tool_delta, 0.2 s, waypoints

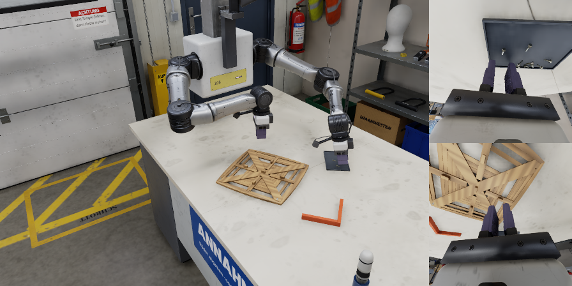R 151 741 1310, 0 100 1, -5 -1 100, 13. L 492 853 1257, 21 98 -7, 33 0 94, 22. Base. Camera 896, -3 51 86, 100 6 0

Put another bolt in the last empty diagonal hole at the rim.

R500500500500500500500 L501500503500500500487 B500500500
